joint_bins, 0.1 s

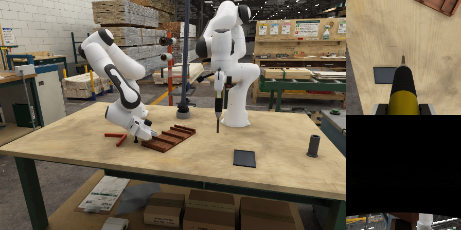R joints -29 46 49 136 50 34 32, 426 -69 40, -34 79 -51, -92 -40 -1, 0. L joints -20 -25 31 148 15 55 -90, 456 274 288, 0 1 -100, -100 0 0, 35. Camera 1548 340 538, -92 -25 -31, -25 97 -2

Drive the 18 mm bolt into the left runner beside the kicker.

128 128 128 128 128 128 128 0 135 124 133 131 133 128 136 88
